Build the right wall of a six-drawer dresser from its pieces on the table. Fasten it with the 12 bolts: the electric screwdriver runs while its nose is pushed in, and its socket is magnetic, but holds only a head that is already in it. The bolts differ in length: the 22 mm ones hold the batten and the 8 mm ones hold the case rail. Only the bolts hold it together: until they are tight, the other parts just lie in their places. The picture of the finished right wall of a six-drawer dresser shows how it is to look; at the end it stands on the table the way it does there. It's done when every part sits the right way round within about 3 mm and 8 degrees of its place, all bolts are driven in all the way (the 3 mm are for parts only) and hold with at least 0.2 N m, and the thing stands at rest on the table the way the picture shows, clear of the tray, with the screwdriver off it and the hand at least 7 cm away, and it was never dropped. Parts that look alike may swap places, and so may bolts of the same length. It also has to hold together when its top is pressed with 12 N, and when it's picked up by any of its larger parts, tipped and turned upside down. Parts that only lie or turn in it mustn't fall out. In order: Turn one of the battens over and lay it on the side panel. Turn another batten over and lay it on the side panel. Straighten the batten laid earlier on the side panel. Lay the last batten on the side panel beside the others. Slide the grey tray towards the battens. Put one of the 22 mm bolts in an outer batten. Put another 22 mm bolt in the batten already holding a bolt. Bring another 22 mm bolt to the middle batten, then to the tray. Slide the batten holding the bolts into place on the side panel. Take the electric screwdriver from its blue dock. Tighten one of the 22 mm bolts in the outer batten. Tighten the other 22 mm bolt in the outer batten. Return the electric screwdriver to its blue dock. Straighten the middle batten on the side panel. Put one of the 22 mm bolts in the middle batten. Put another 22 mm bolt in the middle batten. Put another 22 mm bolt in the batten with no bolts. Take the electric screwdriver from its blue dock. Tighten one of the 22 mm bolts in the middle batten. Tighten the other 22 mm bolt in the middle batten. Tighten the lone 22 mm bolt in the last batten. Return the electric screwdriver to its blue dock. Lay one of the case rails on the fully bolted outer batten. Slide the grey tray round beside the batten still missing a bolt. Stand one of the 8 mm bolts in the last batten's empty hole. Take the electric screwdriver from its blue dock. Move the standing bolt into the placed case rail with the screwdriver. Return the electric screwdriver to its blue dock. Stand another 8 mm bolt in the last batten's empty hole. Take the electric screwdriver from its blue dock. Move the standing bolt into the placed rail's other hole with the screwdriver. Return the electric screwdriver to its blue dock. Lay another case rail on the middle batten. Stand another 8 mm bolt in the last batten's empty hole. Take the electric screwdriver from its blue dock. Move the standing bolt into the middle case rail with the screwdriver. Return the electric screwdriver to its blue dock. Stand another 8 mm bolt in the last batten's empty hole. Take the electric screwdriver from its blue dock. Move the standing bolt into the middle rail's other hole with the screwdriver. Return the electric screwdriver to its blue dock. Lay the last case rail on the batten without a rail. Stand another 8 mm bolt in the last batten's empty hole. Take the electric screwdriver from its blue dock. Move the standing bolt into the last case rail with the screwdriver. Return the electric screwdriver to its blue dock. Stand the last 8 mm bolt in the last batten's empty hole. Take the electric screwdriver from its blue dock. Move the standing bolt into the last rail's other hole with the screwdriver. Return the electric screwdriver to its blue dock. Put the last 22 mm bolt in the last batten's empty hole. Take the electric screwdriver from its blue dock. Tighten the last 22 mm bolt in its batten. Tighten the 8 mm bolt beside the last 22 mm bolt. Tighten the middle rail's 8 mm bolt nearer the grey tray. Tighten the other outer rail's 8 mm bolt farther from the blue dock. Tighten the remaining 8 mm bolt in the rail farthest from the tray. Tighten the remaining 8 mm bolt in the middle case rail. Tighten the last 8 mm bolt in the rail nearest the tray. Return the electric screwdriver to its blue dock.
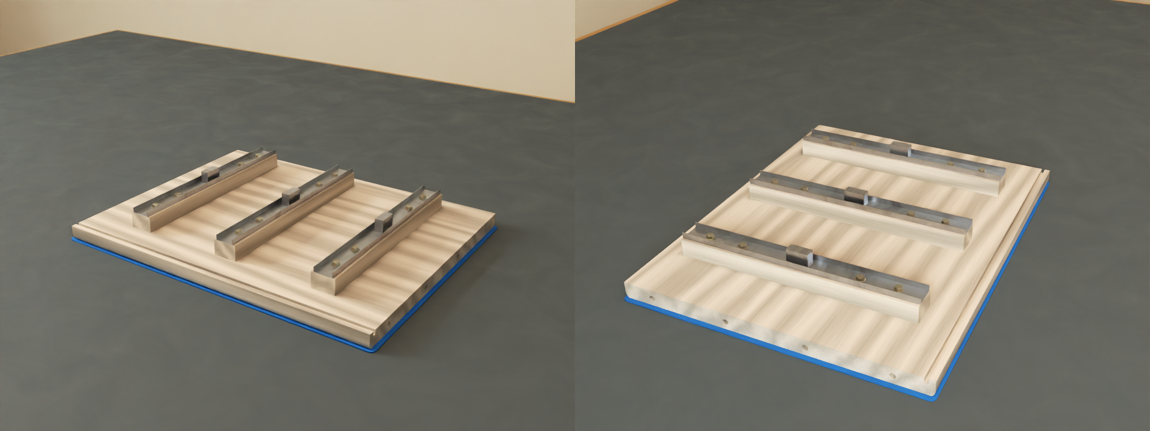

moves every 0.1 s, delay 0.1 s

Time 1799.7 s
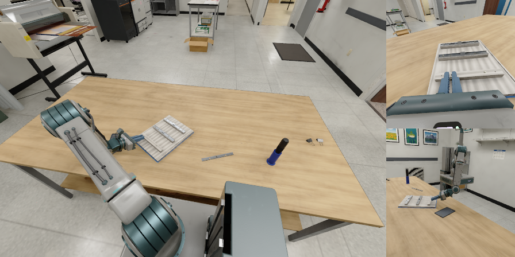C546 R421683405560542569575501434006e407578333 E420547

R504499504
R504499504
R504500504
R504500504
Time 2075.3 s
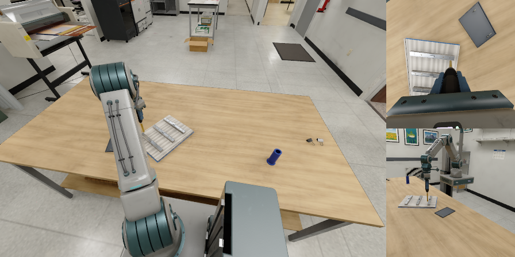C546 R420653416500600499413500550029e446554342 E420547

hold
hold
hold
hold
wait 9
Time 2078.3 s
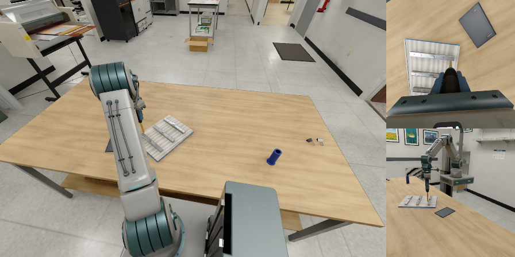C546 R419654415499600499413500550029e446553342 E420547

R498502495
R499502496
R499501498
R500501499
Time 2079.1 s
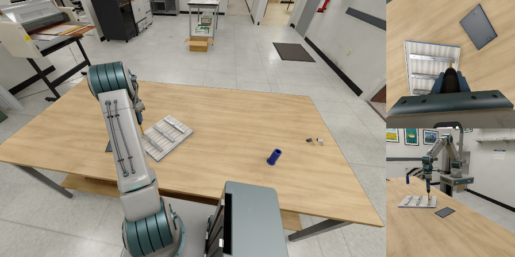C546 R419655414500600499413500550029e446553342 E420547

R500501499
hold
R500501500
R500501500
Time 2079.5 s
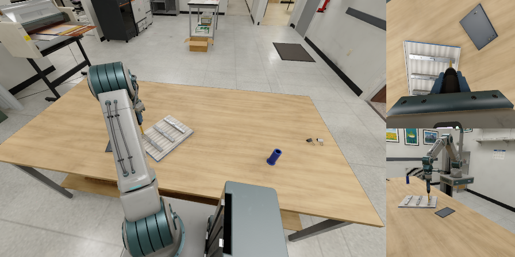C546 R419656414500600499413500550029e446554342 E420547

R500501500
R500501500
hold
R500499500
hold
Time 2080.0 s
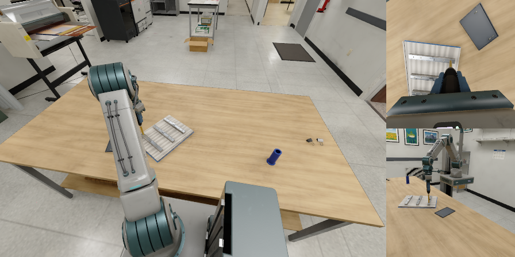C546 R419657414500600499413500550029e445554342 E420547

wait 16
R501499500
hold
hold
R499499499
hold
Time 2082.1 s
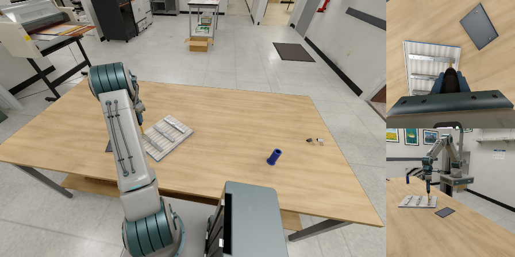C546 R419657414499600499413500550029e446554342 E420547

R499500499
R500500499
hold
R501500499
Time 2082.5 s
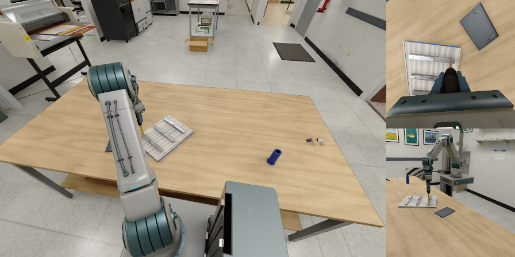C546 R419657414500600499413500550029e445554342 E420547

R501500500
hold
R500500501
R499499501
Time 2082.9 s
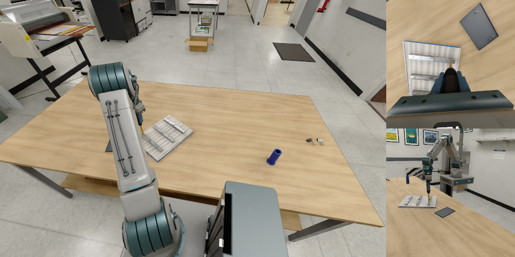C546 R419657414499600499413500550029e446554342 E420547

hold
R499499500
R500499499
R500499498
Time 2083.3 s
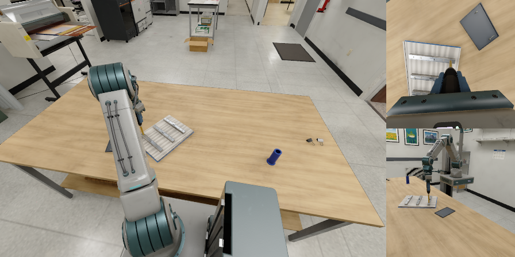C546 R419657414500600499413500550029e445554342 E420547

hold
hold
R500500500
hold
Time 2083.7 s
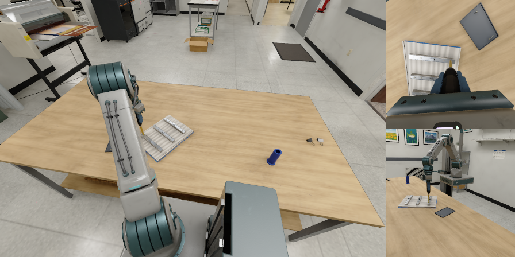C546 R419657413500600499413500550029e445554342 E420547

hold
hold
R500499500
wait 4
Re476502492
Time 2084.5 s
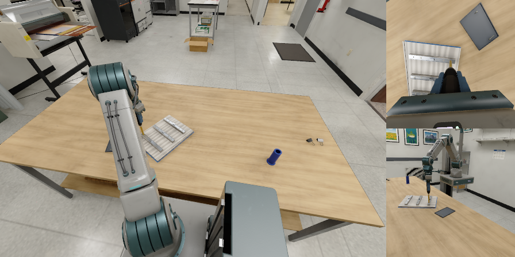C546 R419657414500600499413500550029e445554342 E420547

hold
hold
hold
hold
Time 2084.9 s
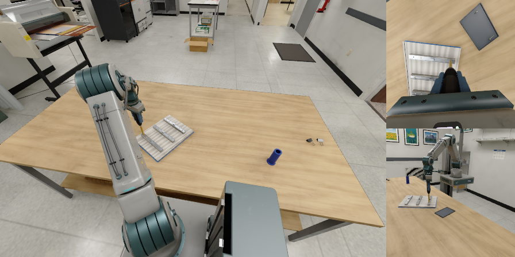C546 R419657414500600499413500550029e439554340 E420547

hold
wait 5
R500500500
R500501500
R500503500
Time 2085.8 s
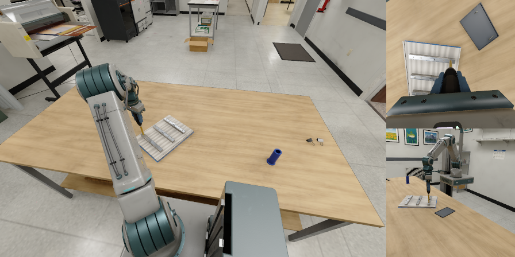C546 R419657414500600499413500550029e439554340 E420547

R500505500
R500507500
hold
hold
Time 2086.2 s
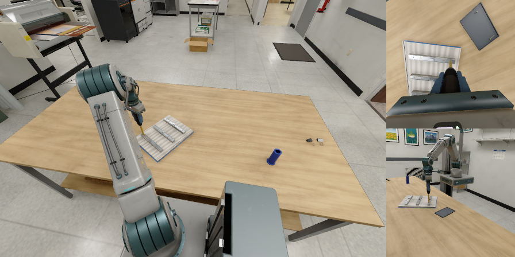C546 R419658414499600499413500550029e439555341 E420547

hold
hold
hold
hold
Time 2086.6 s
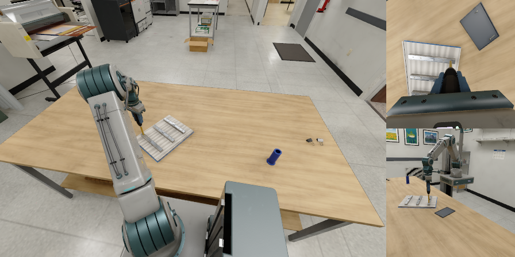C546 R419658414500600499413500550029e439555341 E420547

hold
hold
hold
hold
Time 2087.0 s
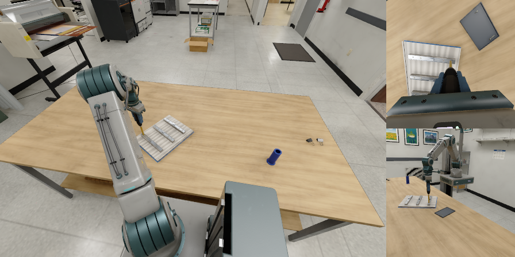C546 R419658414499600499413500550029e439555341 E420547

hold
R500503500
R500501500
R500500500
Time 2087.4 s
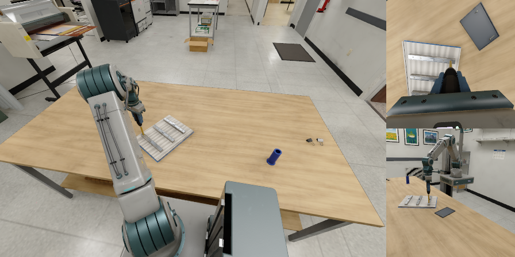C546 R419658414499600499413500550029e439555341 E420547

R500500500
R500500500
hold
R500500500
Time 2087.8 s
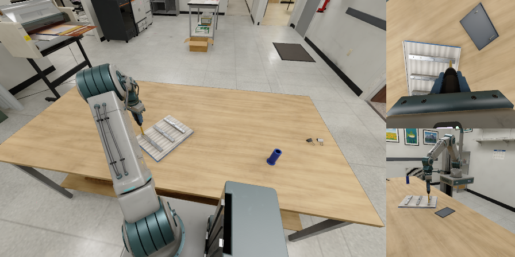C546 R419657414500600499413500550029e439555340 E420547

hold
hold
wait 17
R500499500
R500497500
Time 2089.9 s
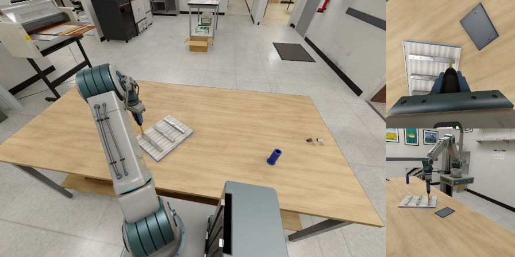C546 R419657414499600499413500550029e439555340 E420547

R501493501
R502489502
R503486503
R503487505
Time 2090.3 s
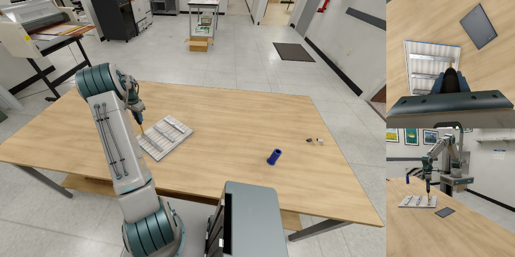C546 R419654414499600499413500550029e440554339 E420547

R503490505
R502493505
R501496503
hold
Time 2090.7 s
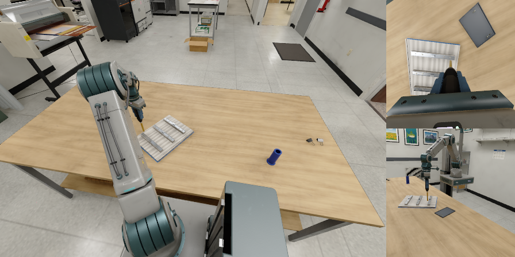C546 R420651416499600499413500550029e441554340 E420547

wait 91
R502499499
R507499498
R514498496
R526497494
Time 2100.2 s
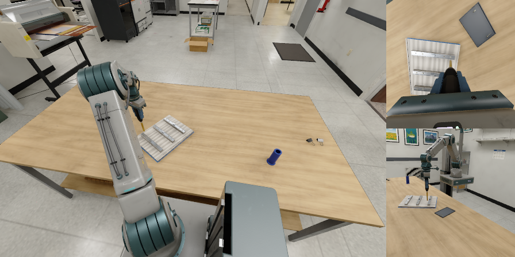C546 R422651416499600499413500550029e442552339 E420547

R537497491
R546494489
R550493487
R552492487
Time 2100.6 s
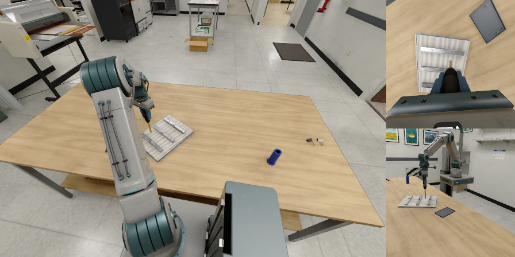C546 R437650412499600499413500550029e450546336 E420547

R553493487
R553493487
R553493486
R553493485
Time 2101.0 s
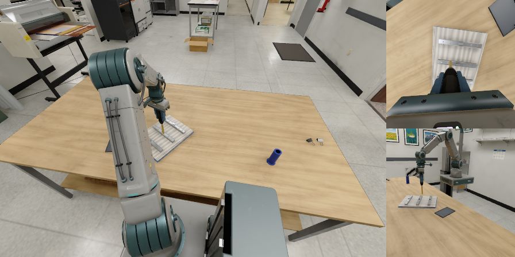C546 R458647407499600499413500550029e459541332 E420547

R553492485500500499500
R553492485e524491491
R552492486
R552493486
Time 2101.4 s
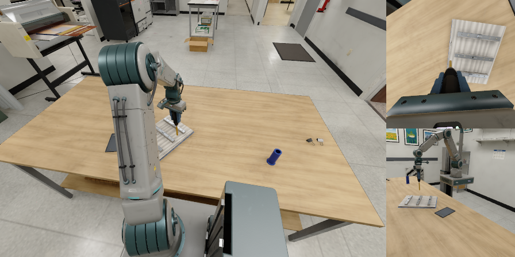C546 R480645402500600499413500550029e469537329 E420547

R552493487
R552493487
R553493487
R553492487
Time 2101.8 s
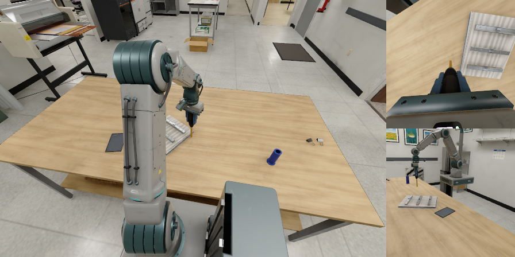C546 R498643397499600499413500550029e475536327 E420547

R553492486
R553492487
R553493488
R552494488
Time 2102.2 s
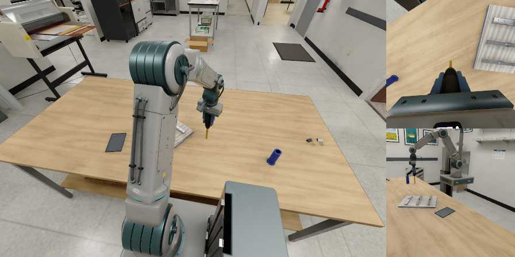C546 R520640392499600499413500550029e484536326 E420547

R552495487
R552495486e526506499
R553493485
R553493485500500499500
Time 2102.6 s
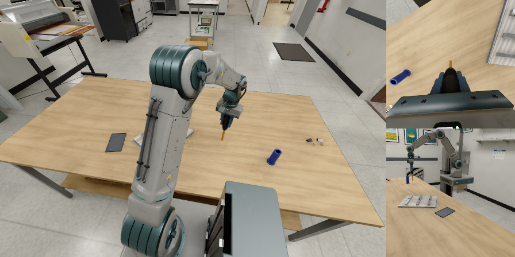C546 R544637386499600499413500550029e496539326 E420547

R552494486
R553495487
R554494487
R555494486
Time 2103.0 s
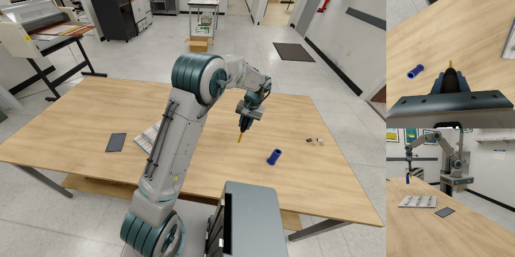C546 R565635381500600499413500550029e507544327 E420547

R554494486
R553495486
R551495487
R548496488
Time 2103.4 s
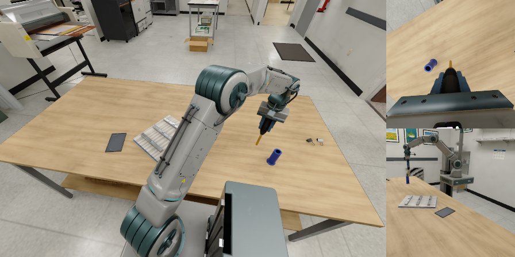C546 R585633376500600499413500550029e516550327 E420547

R544497489
R538499490
R532499491
R524499494
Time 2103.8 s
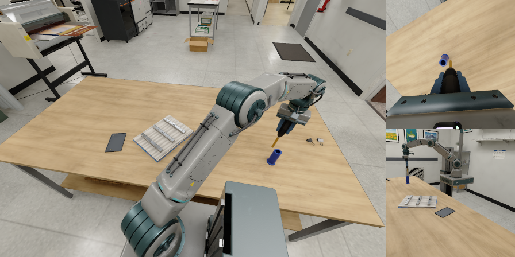C546 R604633371500600499413500550029e531562326 E420547

R516499496
R507499498
hold
hold
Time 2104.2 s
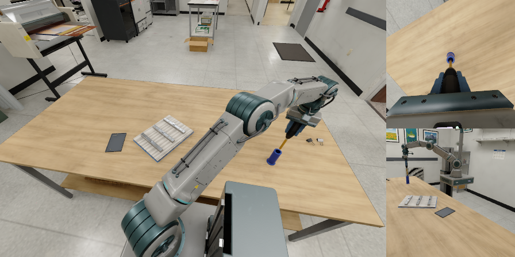C546 R610633370500600499413500550029e534566326 E420547

hold
hold
hold
hold
hold
R500499500
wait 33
R500502500
R500506500
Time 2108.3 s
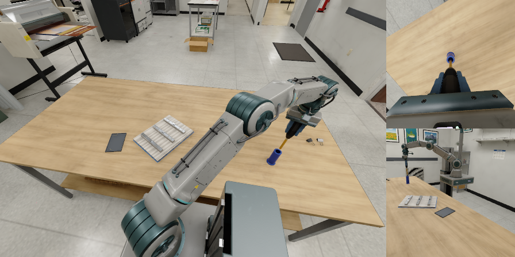C546 R610633370500600499413500550029e534566326 E420547

R500515500
R500522500
R499530499
R499534499
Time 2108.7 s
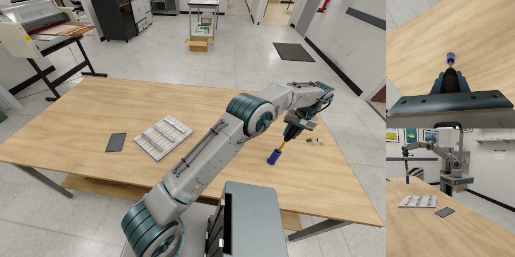C546 R610640370500600499413500550029e535567326 E420547

R499534499
R500530500
R500524500
R500518499
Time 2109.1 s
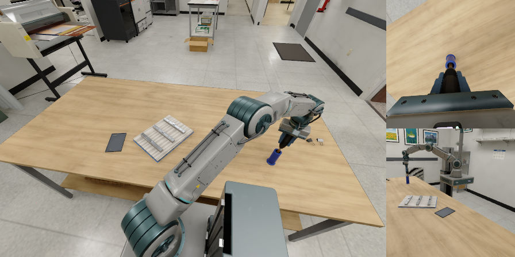C546 R610654370500600499413500550029e536572328 E420547

R499512499
R500507499
R500503500
hold
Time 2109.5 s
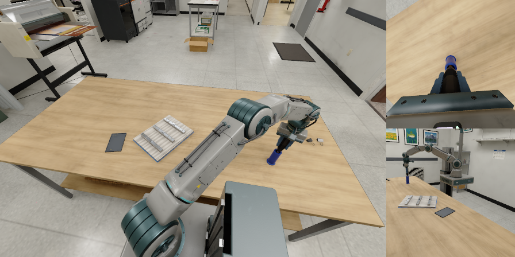C546 R610658370500600499413500550029e537573329 E420547

hold
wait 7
R500500500
R500502501
R500504501
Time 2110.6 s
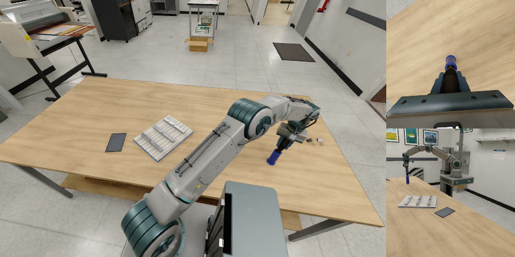C546 R610659370500600499413500550029e537573329 E420547

R499504501
R499504500
R500504500
R501505500
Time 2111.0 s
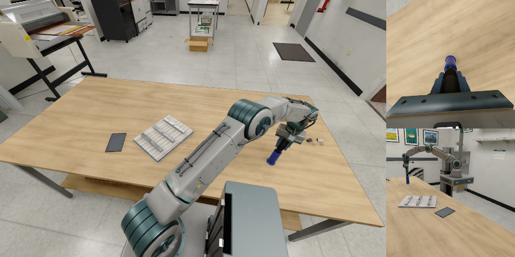C546 R610661370500600499413500550029e537574329 E420547

R501504500
R500504500
R500504500
R500504499
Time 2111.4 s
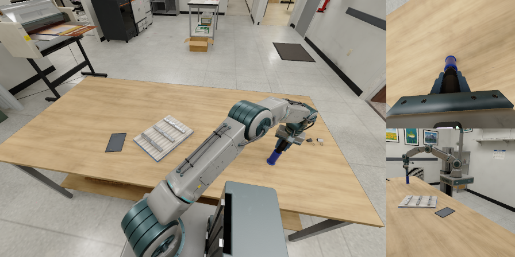C546 R610663370500600499413500550029e538575330 E420547

hold
hold
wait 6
R501500500500500500533
hold
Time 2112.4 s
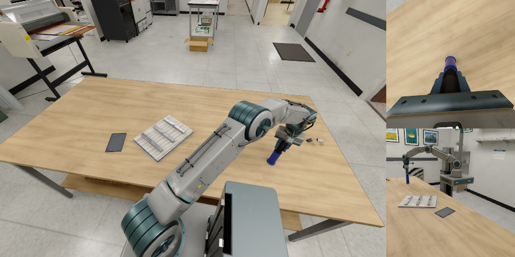C546 R610664370500600499413500550029e538576330 E420547

hold
hold
hold
hold
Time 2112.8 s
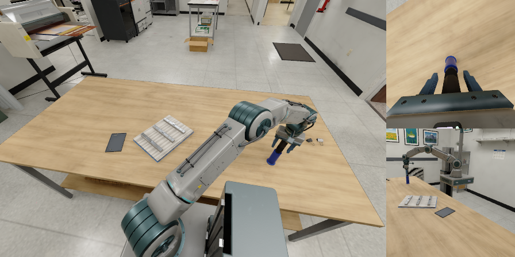C546 R610664370500600499413500550062e538576330 E420547

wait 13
R500498500
R500493500
R500485500
R499475500
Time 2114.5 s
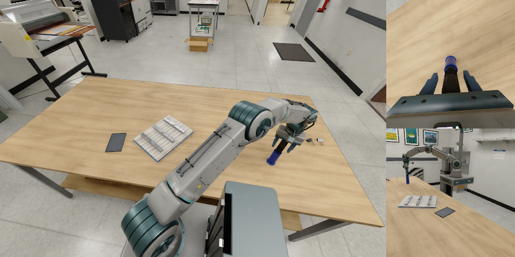C546 R610661370500600499413500550062e538575329 E420547

R499465500
R500458501
R498458501
R492462501500501500500
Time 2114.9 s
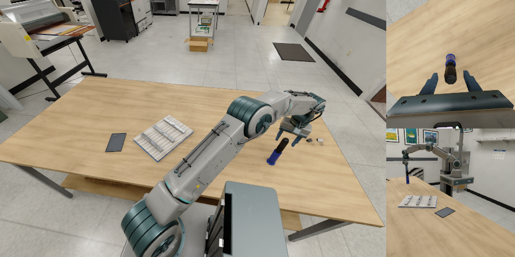C546 R610646370500600499413500550062e535569328 E420547

R482472501500502500500
R469484502499504500500
R459496503499505500500
R451503504498506500500
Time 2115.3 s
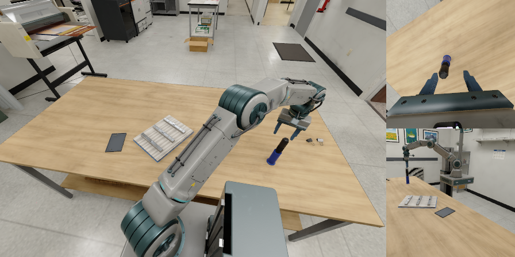C546 R599638371500600499416501554062e526558327 E420547

R446507503498506500460
R445509504498506500500
R445510505499507500500e468477498
R445510505499507500500
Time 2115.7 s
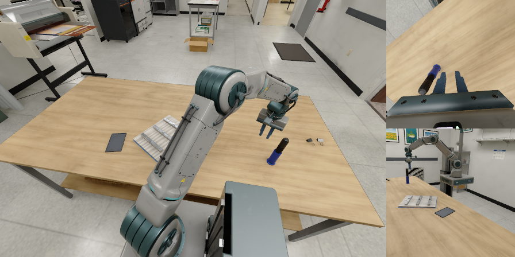C546 R577642372500600497421502561022e512547328 E420547

R444509504499507500500
R443509504498506500500
R443509505498506500500
R444508505498507500500
